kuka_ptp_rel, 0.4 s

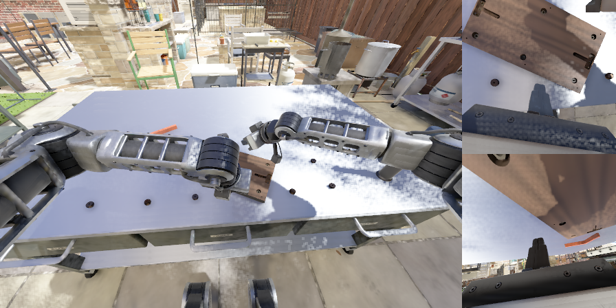R joints 72 39 -87 94 -122 39 24, 573 -77 66, 54 46 -70, -64 77 0, 0. L joints 76 18 -90 120 -124 91 87, 363 -8 74, 34 -8 -94, -24 -97 0, 0. Torso joints 337. Base. Head -2 45. Camera 121 -3 453, 71 -3 -71, -4 -100 0

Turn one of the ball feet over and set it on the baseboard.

R: GRIP(0.4)
L: PTP_REL {A1 0.68, A2 0.70, A3 0.83, A4 0.98, A5 0.81, A6 0.25, A7 -0.48}
L: GRIP(0.3)
